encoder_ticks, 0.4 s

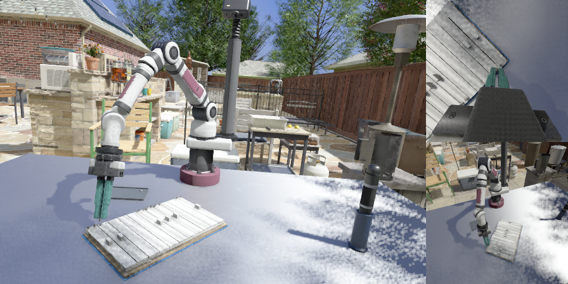R joints 32 45 98 20 26 -61, 440 -226 47, 33 0 -94, -3 -100 -1, 6. Camera 1064 57 396, -98 -1 -21, -3 100 7
2414,2557,3165,2279,2349,1356,6

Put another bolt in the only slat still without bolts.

2415,2563,3169,2299,2339,1341,0
